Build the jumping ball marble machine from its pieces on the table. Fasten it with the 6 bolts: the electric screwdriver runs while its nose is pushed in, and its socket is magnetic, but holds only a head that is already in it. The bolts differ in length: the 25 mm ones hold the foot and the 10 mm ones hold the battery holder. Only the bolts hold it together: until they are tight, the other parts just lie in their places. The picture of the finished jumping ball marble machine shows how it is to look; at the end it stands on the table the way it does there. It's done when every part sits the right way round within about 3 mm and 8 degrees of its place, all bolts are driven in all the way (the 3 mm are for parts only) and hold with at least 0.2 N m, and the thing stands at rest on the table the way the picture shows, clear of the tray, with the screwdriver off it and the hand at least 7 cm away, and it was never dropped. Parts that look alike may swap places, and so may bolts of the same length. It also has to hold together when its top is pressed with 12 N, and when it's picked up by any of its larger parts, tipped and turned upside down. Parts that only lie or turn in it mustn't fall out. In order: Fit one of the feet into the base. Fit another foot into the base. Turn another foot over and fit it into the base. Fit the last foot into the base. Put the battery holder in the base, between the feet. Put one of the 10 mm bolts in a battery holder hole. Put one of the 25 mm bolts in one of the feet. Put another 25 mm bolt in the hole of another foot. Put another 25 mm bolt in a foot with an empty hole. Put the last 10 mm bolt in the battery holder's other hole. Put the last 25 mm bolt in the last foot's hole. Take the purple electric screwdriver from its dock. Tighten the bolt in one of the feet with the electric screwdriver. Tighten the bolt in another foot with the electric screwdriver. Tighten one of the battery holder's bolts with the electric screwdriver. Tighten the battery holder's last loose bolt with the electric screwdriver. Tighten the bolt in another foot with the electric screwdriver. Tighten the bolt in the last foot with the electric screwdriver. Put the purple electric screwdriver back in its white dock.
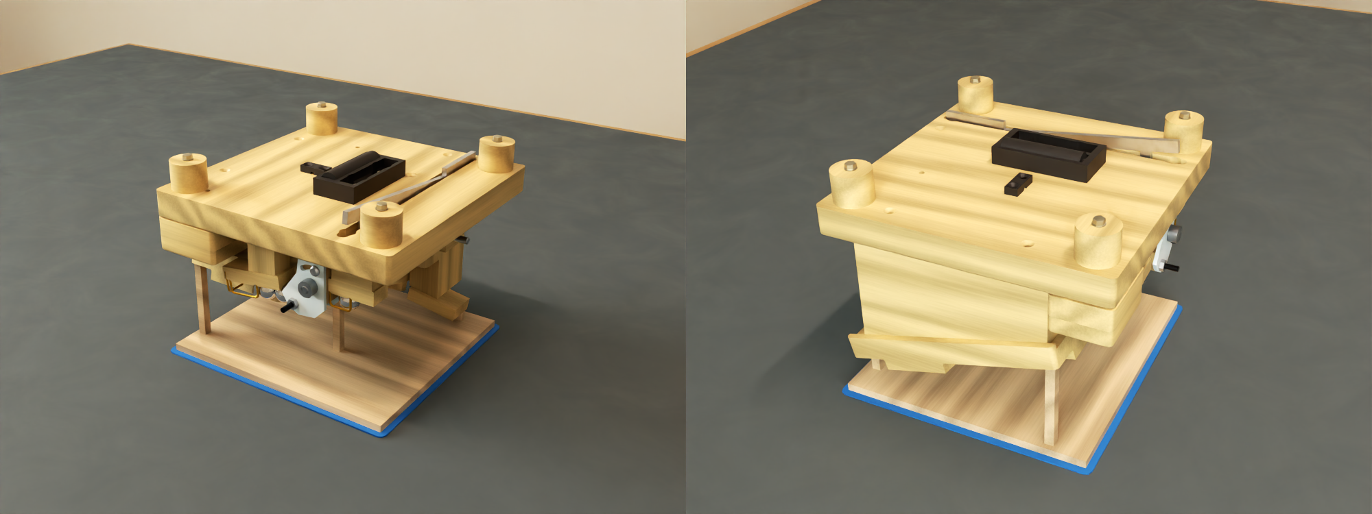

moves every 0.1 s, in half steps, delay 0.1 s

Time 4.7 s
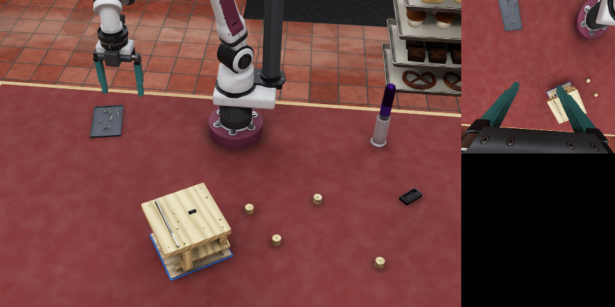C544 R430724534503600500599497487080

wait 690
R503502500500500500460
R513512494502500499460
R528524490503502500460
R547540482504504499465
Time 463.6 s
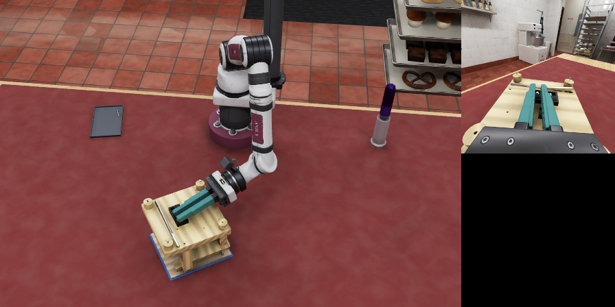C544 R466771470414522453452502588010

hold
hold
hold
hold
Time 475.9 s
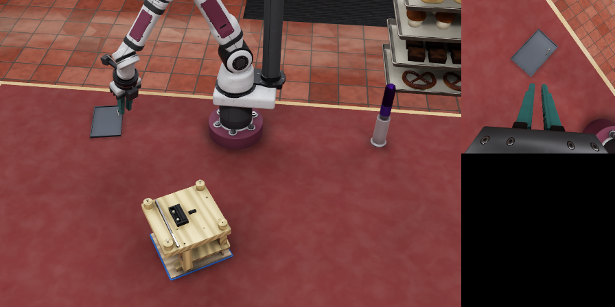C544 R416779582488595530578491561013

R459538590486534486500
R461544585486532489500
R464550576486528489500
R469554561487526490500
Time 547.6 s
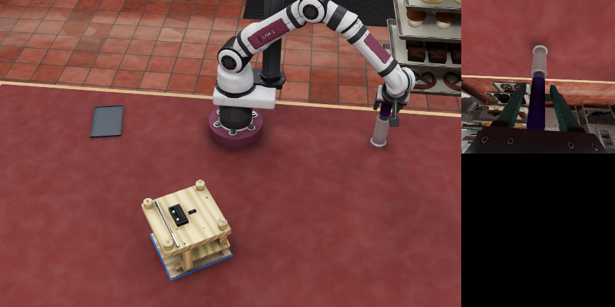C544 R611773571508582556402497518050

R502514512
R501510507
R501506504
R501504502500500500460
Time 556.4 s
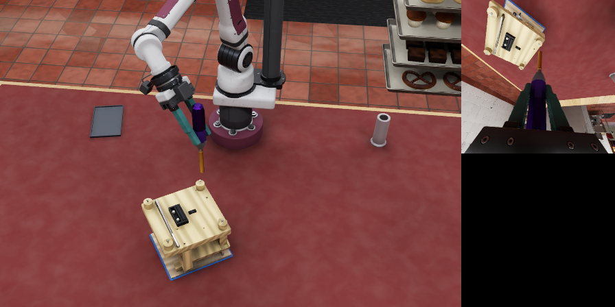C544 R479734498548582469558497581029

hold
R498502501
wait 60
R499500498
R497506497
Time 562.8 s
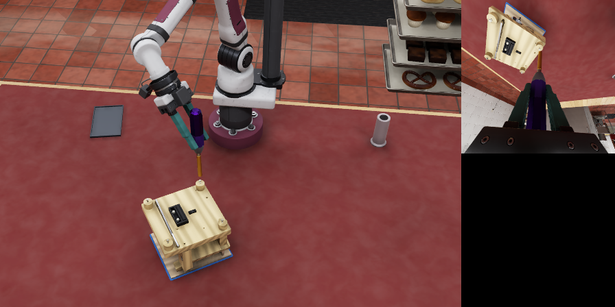C544 R478737498547582469559497581029

R499508496
R499508498
R500510500
R500510500
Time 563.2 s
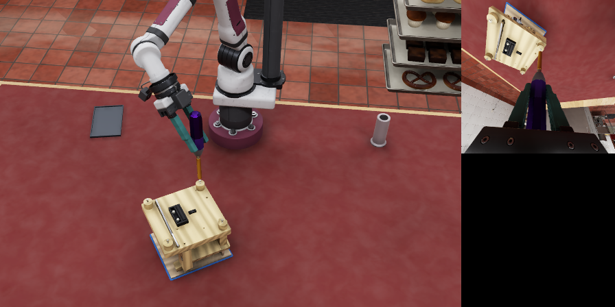C544 R478739498547582469559497581029

R500508500
R498506501
R500502500
R499500498
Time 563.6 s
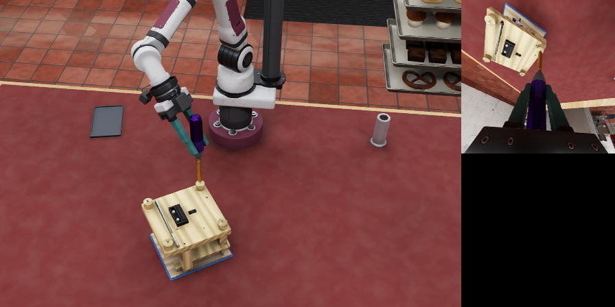C544 R478741498547582469559497581029

R500500497
hold
R500504500
R500506500
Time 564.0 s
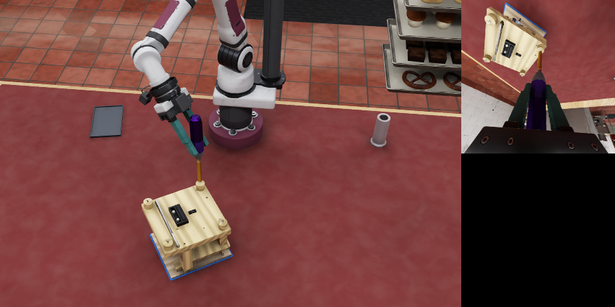C544 R478741497547582469559496581029

R499508498
R499510498
R500510500
R500510500
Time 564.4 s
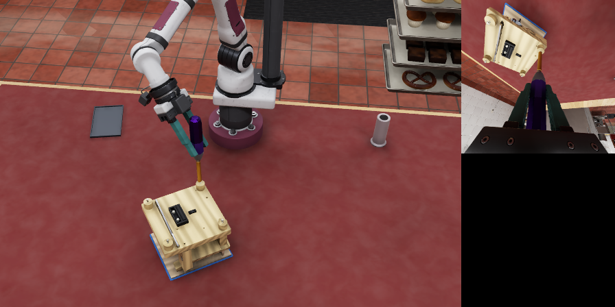C544 R477742497548582469559496581029

hold
hold
hold
hold
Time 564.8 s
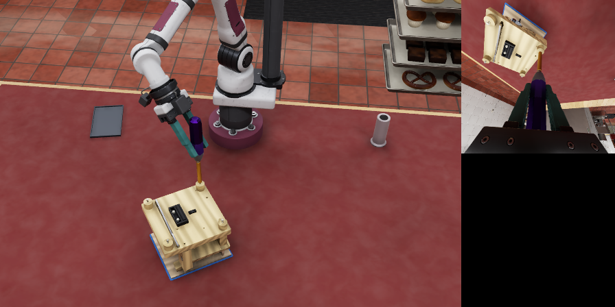C544 R477742497548582469559496581029

hold
R500506500
hold
R500508500
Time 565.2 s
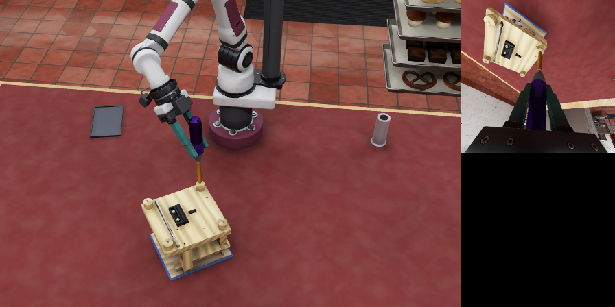C544 R477742497548582469559496581029

hold
hold
hold
hold
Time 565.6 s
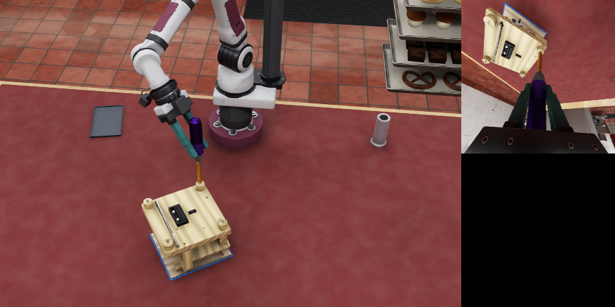C544 R477743497548582469559496581029

hold
hold
hold
R500506500
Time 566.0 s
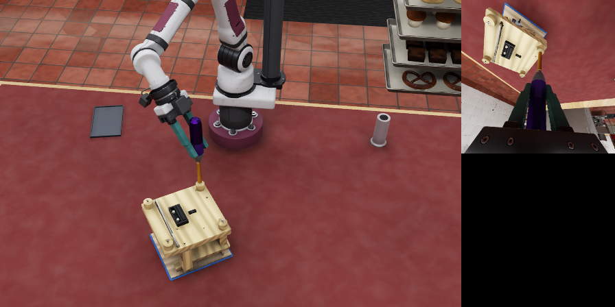C544 R477743497548582469559496581029

hold
hold
R500508500
hold
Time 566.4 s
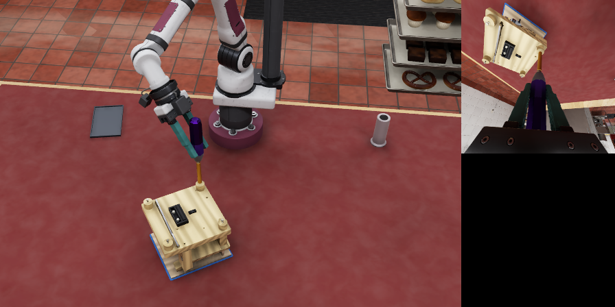C544 R477743497548582469559496581029

hold
hold
hold
hold
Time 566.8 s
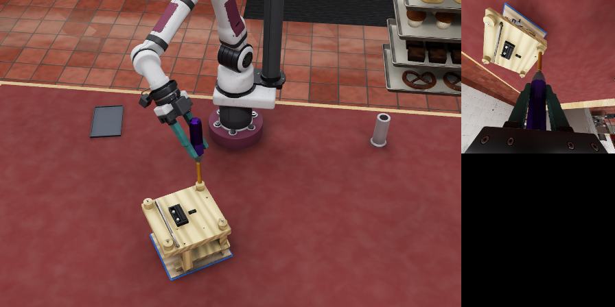C544 R477743497548582469559496581029

hold
hold
R500506500
hold
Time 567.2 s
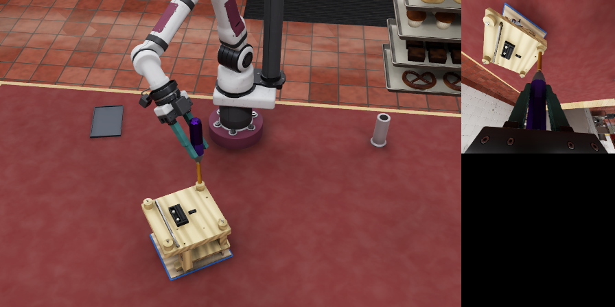C544 R477743497548582469559496581029

hold
R500506500
hold
R500508500
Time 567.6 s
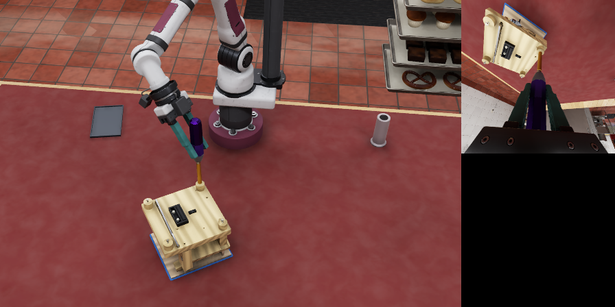C544 R477743497548582469559496581029

hold
hold
hold
hold
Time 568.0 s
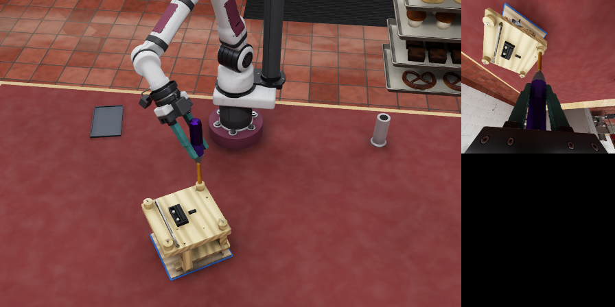C544 R477743497548582469559496581029

hold
hold
R500506500
hold
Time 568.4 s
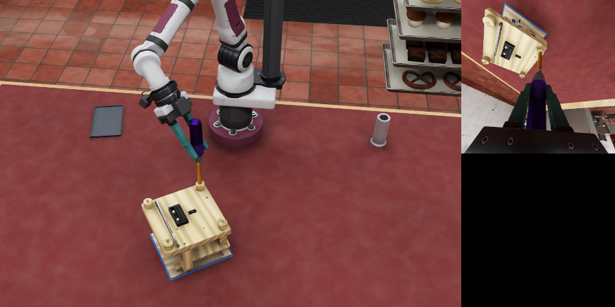C544 R477743497548582469559496581029

hold
R500506500
hold
hold
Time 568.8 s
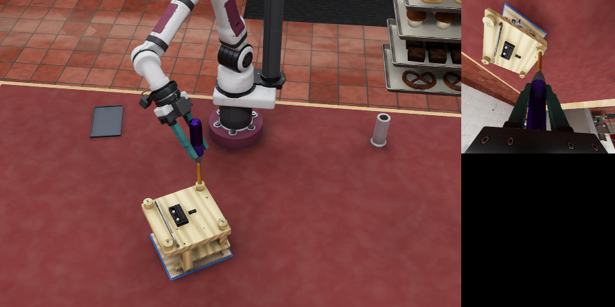C544 R477744497548582469559496581029

R500506500
hold
hold
R500506500
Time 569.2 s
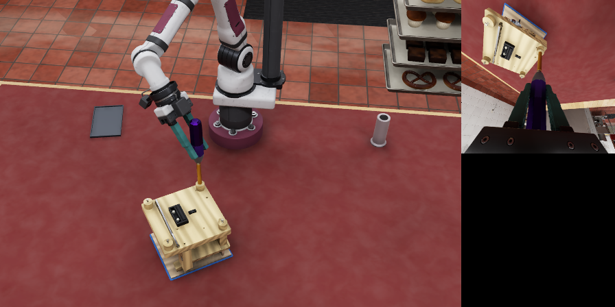C544 R477744497548582469559496581029

hold
hold
R500506500
hold
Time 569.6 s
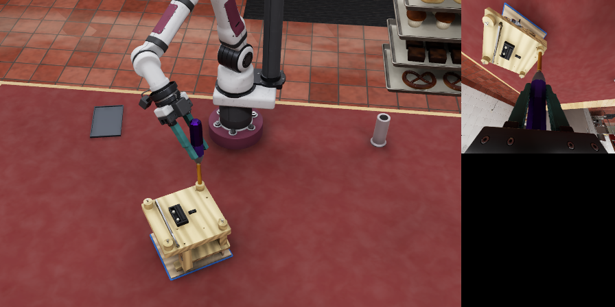C544 R477744497548582469559496581029

hold
hold
hold
hold
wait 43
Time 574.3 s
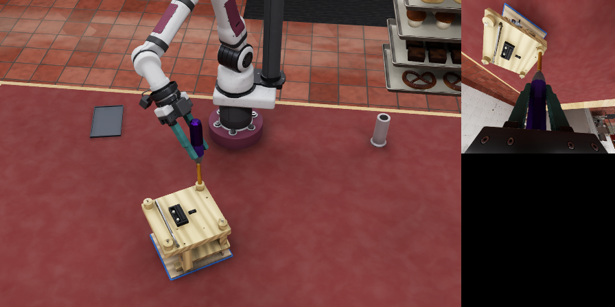C544 R478744497548582469559497581029

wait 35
R500500500
R500490500
R500474500
R499454498
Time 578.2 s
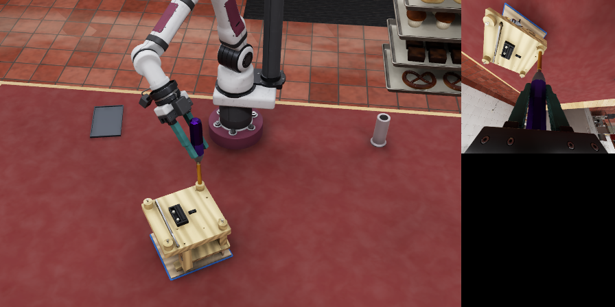C544 R478743497548582469559497581029

R484440493
R463436483
R445446473
R431462466
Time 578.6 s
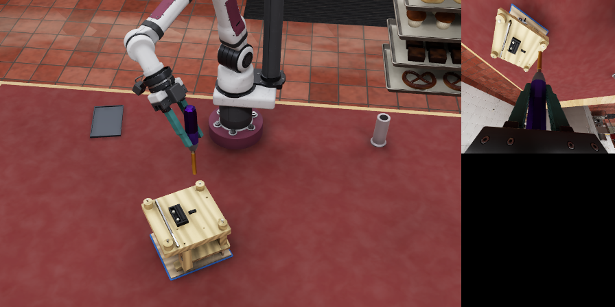C544 R473731496547583469559496581029

R424478464
R424490461
R426506462
R431524466
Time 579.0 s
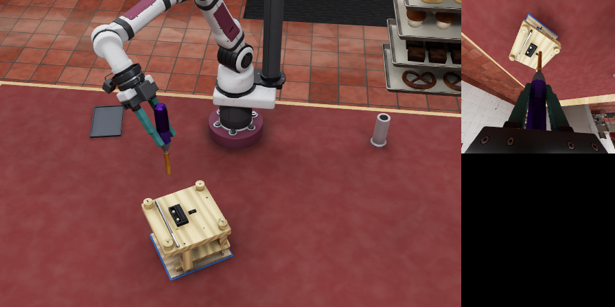C544 R458725488548583470559496581029

R447538473
R469546484
R487542493
R496530498
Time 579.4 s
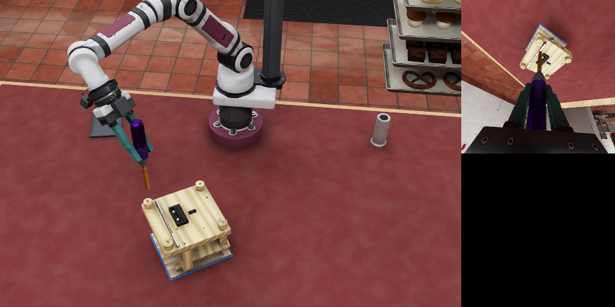C544 R446732482548582469559496581029

R498516501
hold
hold
hold
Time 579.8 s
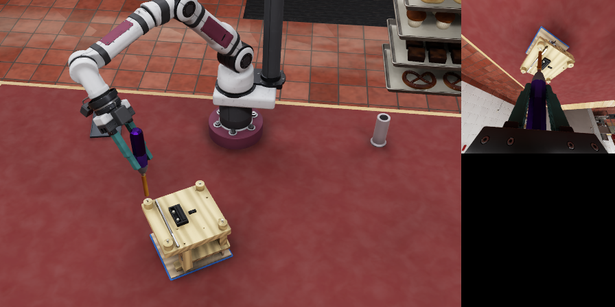C544 R446737482547582469559496581029

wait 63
R500500500
R498504501
R498508501
R498508501
R500508500
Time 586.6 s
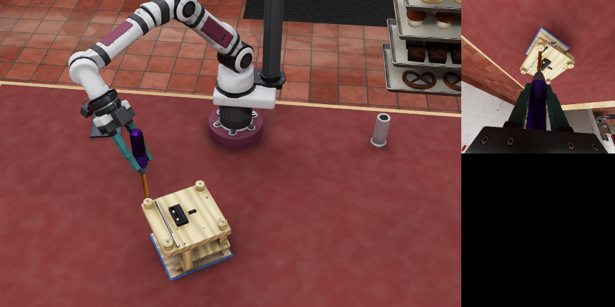C544 R446738482547582469559497581029

R500508500
R500508500
R500506500
R500504500
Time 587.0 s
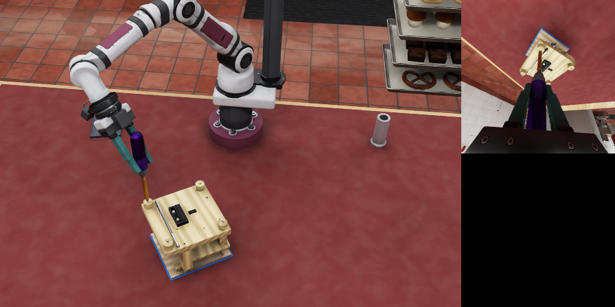C544 R446740482547582469559497581029

hold
R501500502
hold
R500502500
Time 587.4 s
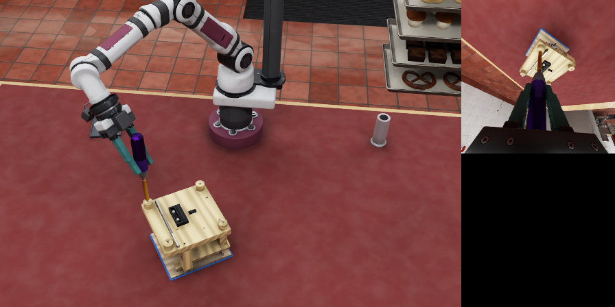C544 R446741482547582469559497581029

R500504500
R500506500
R500508500
R500508500
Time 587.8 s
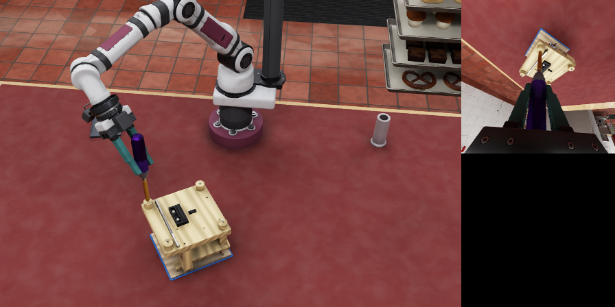C544 R446742482547582469559496581029

hold
R500506500
hold
R500506500
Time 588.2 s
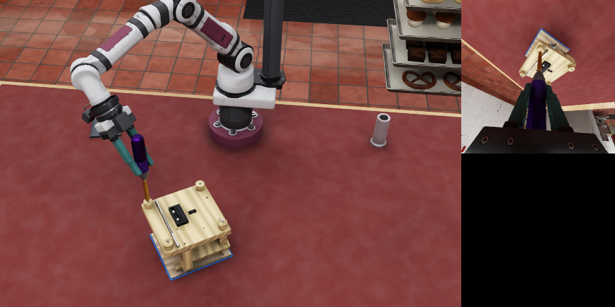C544 R446742482547582469559496581029

hold
R500506500
hold
R500506500
